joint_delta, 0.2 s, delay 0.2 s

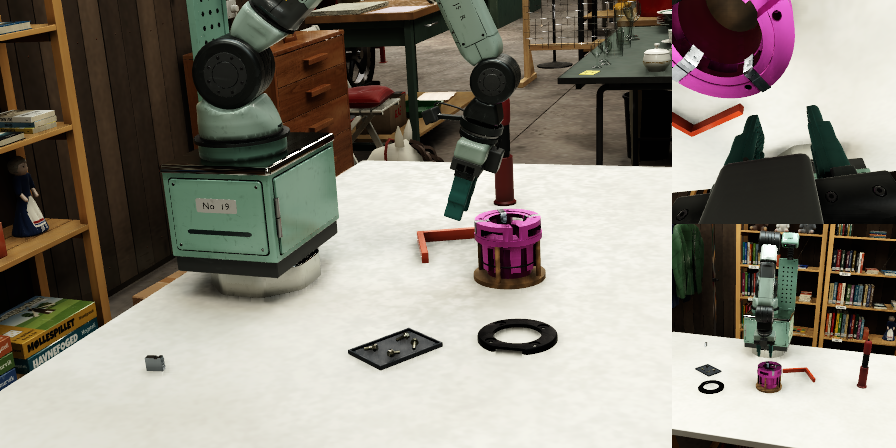R joints -14 41 -3 116 6 41 1, 347 52 133, -32 -3 -95, 9 -100 0, 44. Camera 847 -1475 603, -41 86 -29, 91 40 -8

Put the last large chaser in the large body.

R626470468576588416520500
